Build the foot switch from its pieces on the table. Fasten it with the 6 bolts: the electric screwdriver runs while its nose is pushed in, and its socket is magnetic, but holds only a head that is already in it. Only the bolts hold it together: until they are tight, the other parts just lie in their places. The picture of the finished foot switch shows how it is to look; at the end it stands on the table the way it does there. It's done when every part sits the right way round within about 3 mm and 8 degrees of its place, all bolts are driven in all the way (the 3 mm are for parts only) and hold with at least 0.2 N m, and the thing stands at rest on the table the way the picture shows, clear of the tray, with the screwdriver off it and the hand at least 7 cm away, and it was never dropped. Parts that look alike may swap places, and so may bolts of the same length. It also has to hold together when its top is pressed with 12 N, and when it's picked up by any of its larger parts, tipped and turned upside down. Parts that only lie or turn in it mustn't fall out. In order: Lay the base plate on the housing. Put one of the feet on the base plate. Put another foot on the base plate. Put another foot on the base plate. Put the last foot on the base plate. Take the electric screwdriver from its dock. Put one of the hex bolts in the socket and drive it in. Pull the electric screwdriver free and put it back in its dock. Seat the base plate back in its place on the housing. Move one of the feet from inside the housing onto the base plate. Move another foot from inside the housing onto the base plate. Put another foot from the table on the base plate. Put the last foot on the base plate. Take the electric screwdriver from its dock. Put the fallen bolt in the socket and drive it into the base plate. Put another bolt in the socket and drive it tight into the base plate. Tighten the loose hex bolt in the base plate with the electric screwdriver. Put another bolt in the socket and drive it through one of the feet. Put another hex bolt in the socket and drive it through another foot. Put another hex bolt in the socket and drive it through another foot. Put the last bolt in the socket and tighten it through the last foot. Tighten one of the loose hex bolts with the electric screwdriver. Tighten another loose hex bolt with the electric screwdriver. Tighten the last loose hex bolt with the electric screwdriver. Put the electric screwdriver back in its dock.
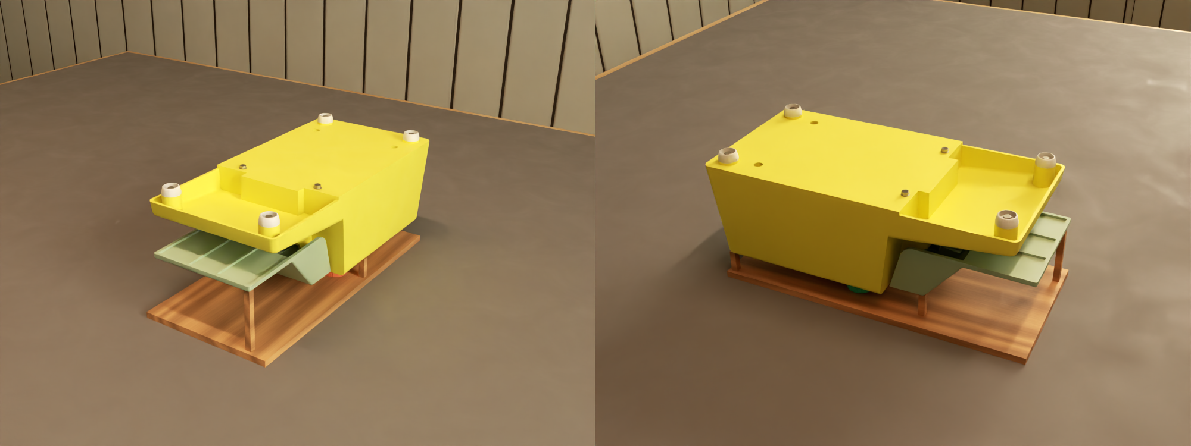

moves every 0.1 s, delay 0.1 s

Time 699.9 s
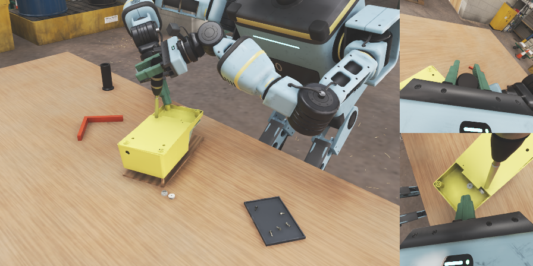C530 R478631517531584456418500442000e453567616 L460597495409541496486477596032e567604453

hold
hold
hold
hold
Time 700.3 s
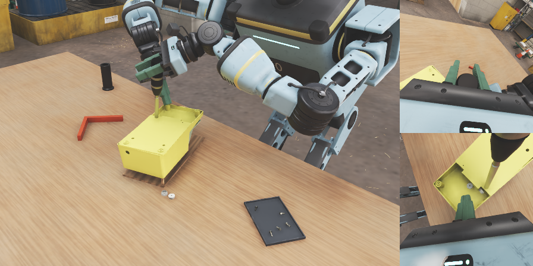C530 R478631517531584456418500442000e453567616 L460597495409541496486477596032e567604453

hold
hold
hold
hold
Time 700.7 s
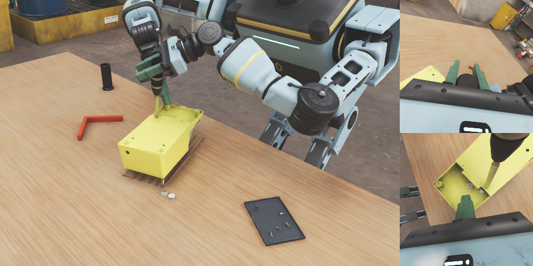C530 R478631517531584456418500442000e453567616 L460597495409541496486477596032e567603453

hold
hold
R502501499
R508502498
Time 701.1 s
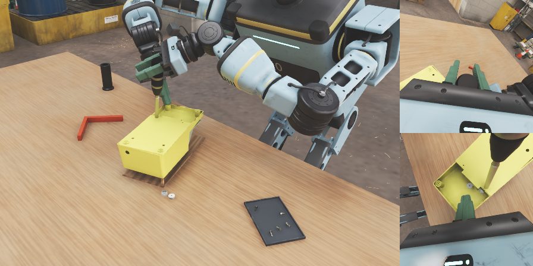C530 R478631517531584456418500442000e453567616 L460597495409541496486477596032e567604453

R514503497
R516505497
R514508497
R508512498
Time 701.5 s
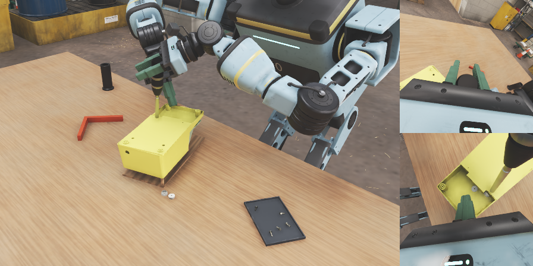C530 R483632516531584456418500442000e453567614 L460597495409542496486477596032e567603453

R502514499
R500512500
R500509500
R500507499
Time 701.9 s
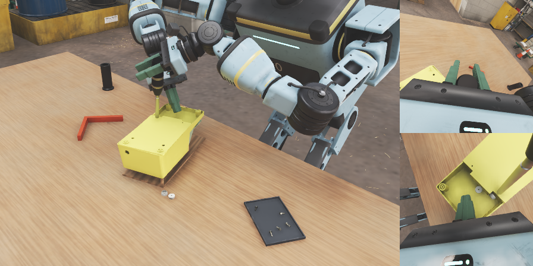C530 R485638516531584456418500442000e452568612 L460597495409541496486477596032e567603453

R499505499
R499504499
R499504500
R499505500
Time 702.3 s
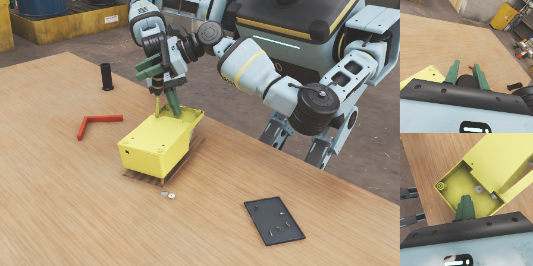C530 R485639515531584456418500442000e452569611 L460597495409541497486477596032e567604453

R499506500
R499507499 L499503499
R499508499
hold
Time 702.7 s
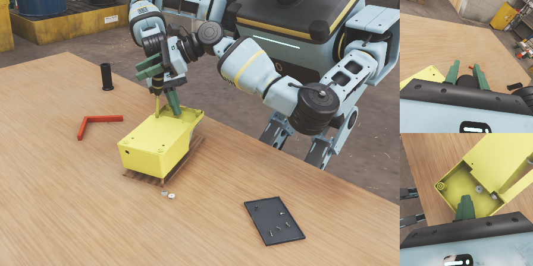C530 R485639515531584455418500442000e452569611 L460597495409541496486477596032e567604453

hold
hold
hold
L499504499
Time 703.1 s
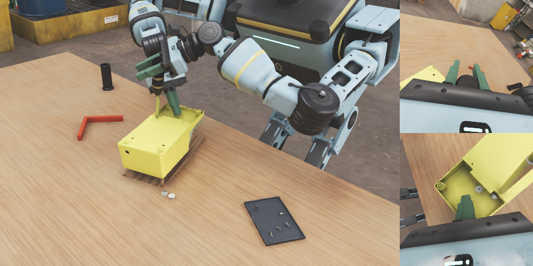C530 R485639515532584455418500442000e452569611 L460597495409541496486477596032e567604453

hold
hold
hold
hold
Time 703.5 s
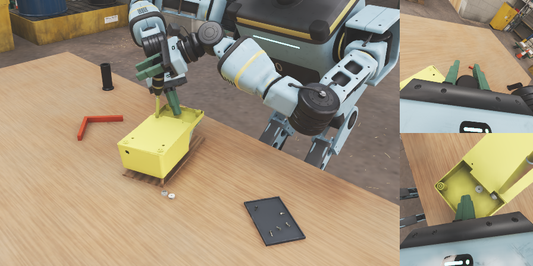C530 R485639515532584455418500442000e452569611 L460597495409541496486477596032e567604453

hold
hold
hold
hold
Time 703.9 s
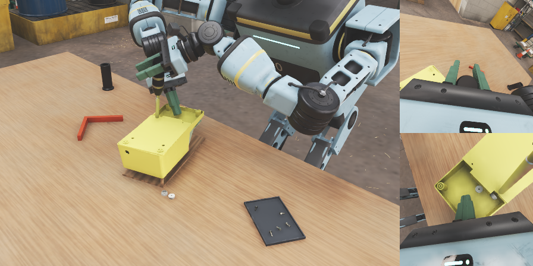C530 R485639515532584455418500442000e452569611 L460597495409541496486478596032e567603453

hold
hold
hold
hold
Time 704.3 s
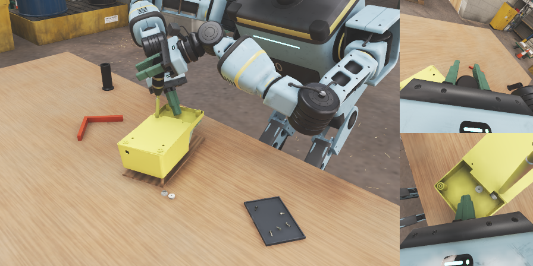C530 R485639515532584455418500442000e452569611 L460597495409541496486478596032e567604453

L499504498
hold
hold
hold
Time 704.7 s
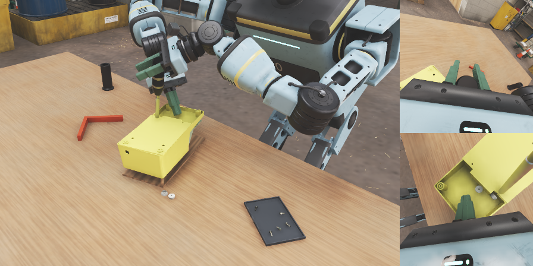C530 R485639515532584455418500442000e452569611 L460597495409541496486477596032e567603453

hold
hold
hold
hold
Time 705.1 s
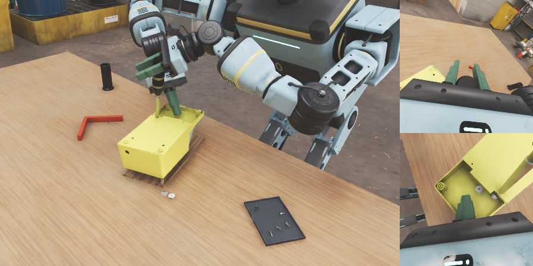C530 R485639515532584455418500442000e452569611 L460597495409542496486478596032e567603453

hold
hold
hold
hold
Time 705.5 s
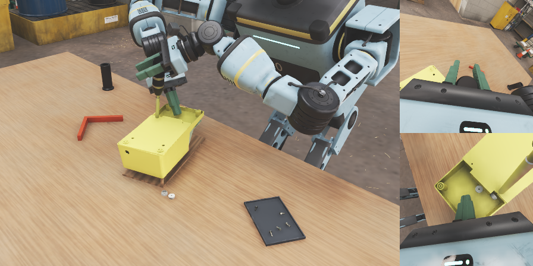C530 R485639515532584455418500442000e452569611 L460597495409542496486478596032e567603453

hold
hold
hold
hold
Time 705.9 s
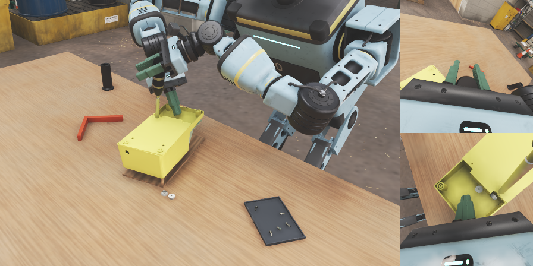C530 R485639515532584455418500442000e452569611 L460597495409542496486478596032e567603453

hold
hold
hold
hold
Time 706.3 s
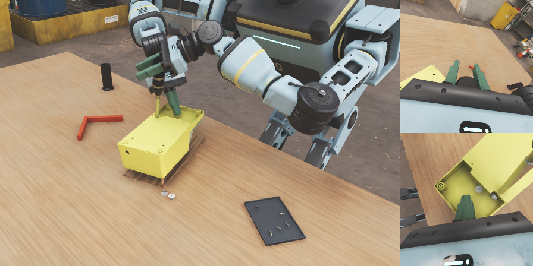C530 R485639515532584455418500442000e452569611 L460597495409542496486478596032e567603453

hold
hold
hold
hold
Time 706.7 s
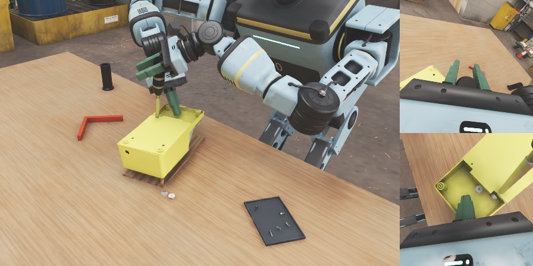C530 R485639515532584455418500442000e452569611 L460597495409541496486478596032e567603453

hold
hold
hold
hold
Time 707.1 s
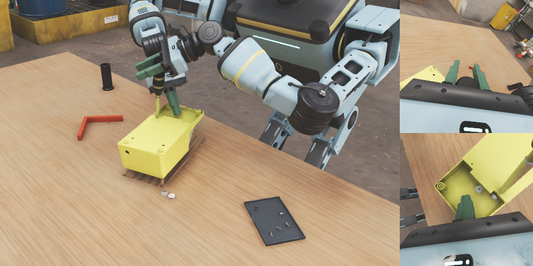C530 R485639515532584455418500442000e452569611 L460597495409541496486478596032e567603453

hold
hold
hold
hold
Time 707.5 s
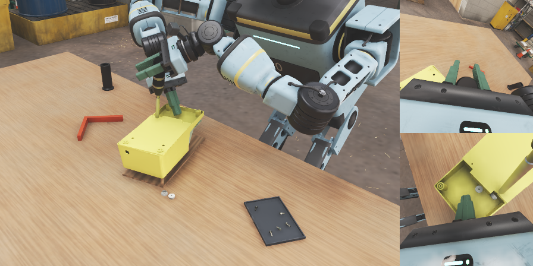C530 R485639515532584455418500442000e452569611 L460597495409542496486478596032e567603453

hold
hold
hold
hold
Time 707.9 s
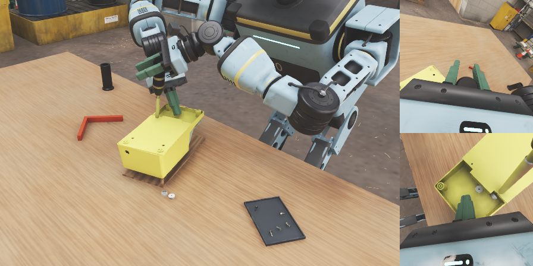C530 R485639515532584455418500442000e452569611 L460597495409541496486478596032e567603453

hold
hold
hold
hold
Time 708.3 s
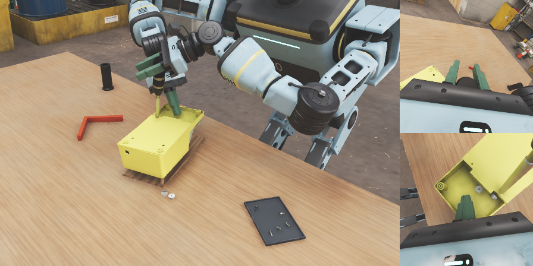C530 R485639515532584455418500442000e452569611 L460597495409541496486478596032e567603453

hold
hold
hold
hold
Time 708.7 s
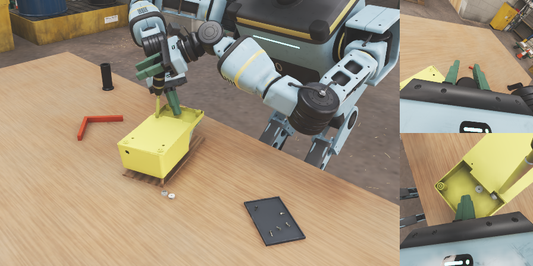C530 R485639515532584455418500442000e452569611 L460597495409541496486478596032e567603453

hold
hold
hold
hold
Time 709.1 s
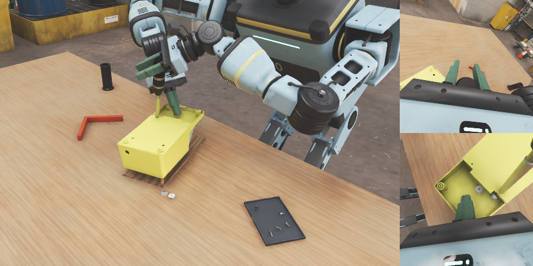C530 R485639515532584455418500442000e452569611 L460597495409541496486478596032e567603453

hold
hold
hold
hold
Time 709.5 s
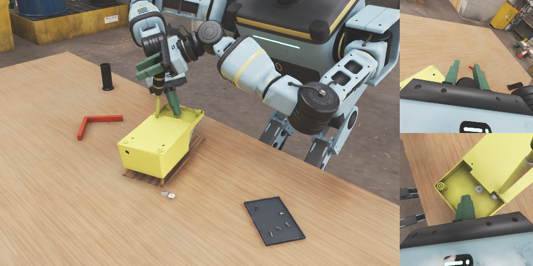C530 R485639515532584455418500442000e452569611 L460597495409542496486478596032e567603453

hold
hold
hold
hold
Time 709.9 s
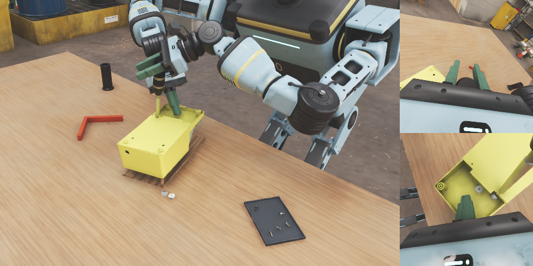C530 R485639515532584455418500442000e452569611 L460597495409542496486478596032e567603453

hold
hold
hold
hold
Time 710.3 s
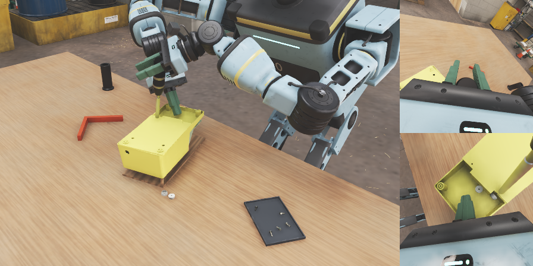C530 R485639515532584455418500442000e452569611 L460597495409541496486478597032e567603453

hold
L499504498500500500518
hold
hold
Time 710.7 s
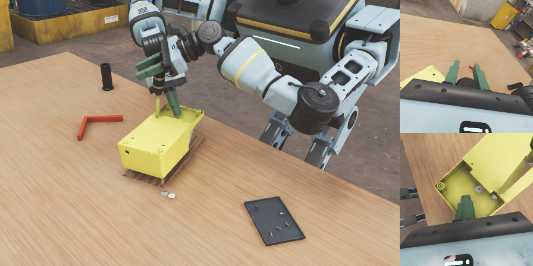C530 R485639515532584455418500442000e452569611 L460597495409541496486478596032e567603453

L498502499
L499501500500502500500
L501501501500504500500
L503502503499506501500
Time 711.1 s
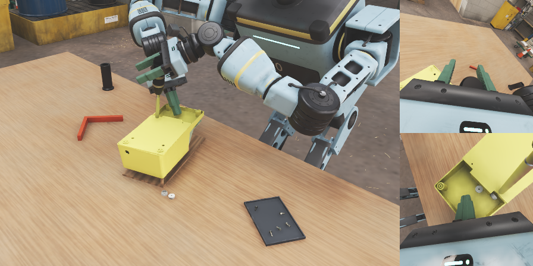C530 R485639515532584455419500442000e452569611 L460598494409542497486478597050e568604453

L506502504499509501500
L508502504499510501500
L508502504499511502500
L508502504499511502500
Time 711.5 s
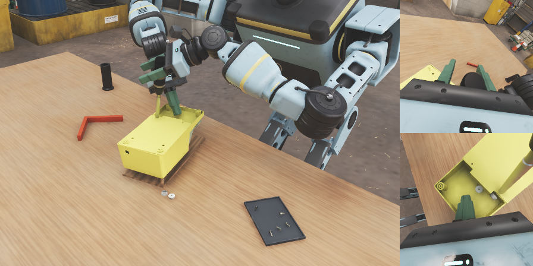C530 R485639515532584455419500442000e452569611 L463598496409541507498479598050e571605450

L509502503500511502500
L508502503500510501500
L505502502499507501500
L503502502499505501500
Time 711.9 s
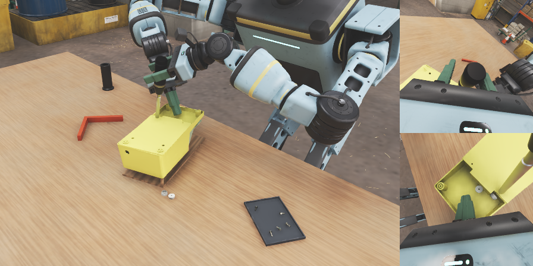C530 R485639515532584455419500442000e452569611 L467599498410538521514480597050e577606447

L501502500
hold
hold
L499501499501500500460
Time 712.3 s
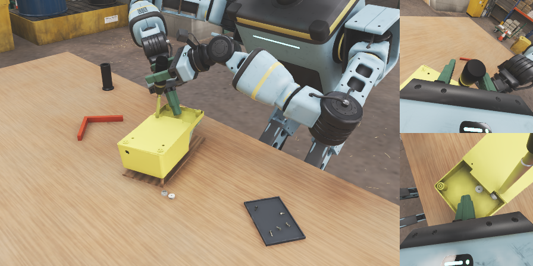C530 R485639515532584455419500442000e452569611 L468599498411538525519481596050e578606446

L499501499501500500460
L499501499500500500460
L498502496500499499466
R499508500
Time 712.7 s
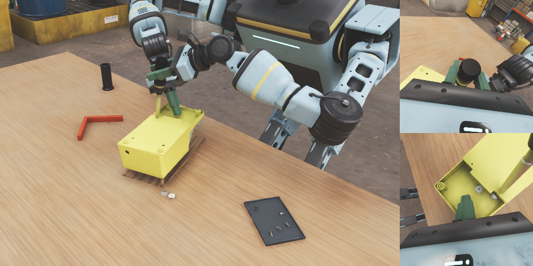C530 R485639515532584455418500442000e452569611 L468599499411537525519481596033e578606446

hold
hold
hold
L500503496501500498500
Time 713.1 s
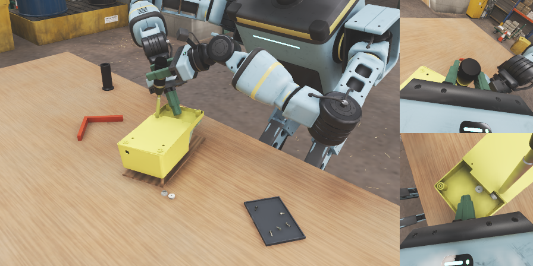C530 R485639515532583455418500442000e452569611 L468599499410536524519482597032e578606446

hold
hold
L499503497
hold
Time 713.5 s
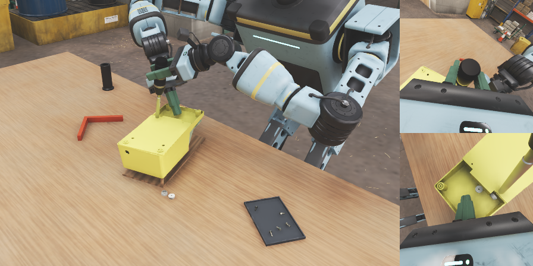C530 R485639515532583455418500442000e452569611 L468599499410536524519482597032e578606446

hold
hold
hold
hold
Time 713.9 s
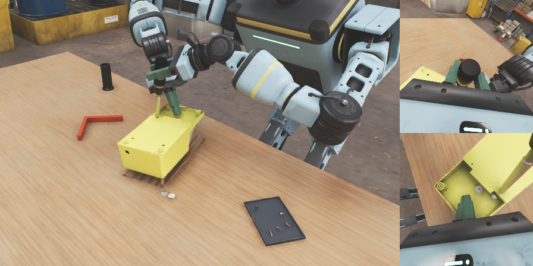C530 R485639515532583455418500442000e452569611 L468599499410536524519482597032e578606446

hold
hold
hold
hold
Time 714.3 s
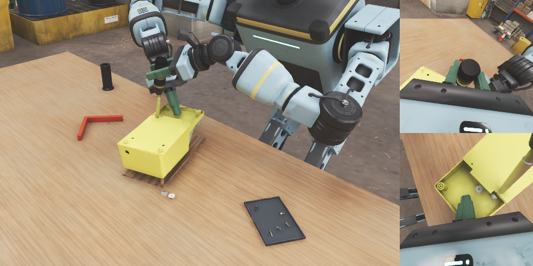C530 R485639515532583455418500442000e452569611 L468599499410536524519482597032e578606446

hold
hold
hold
hold
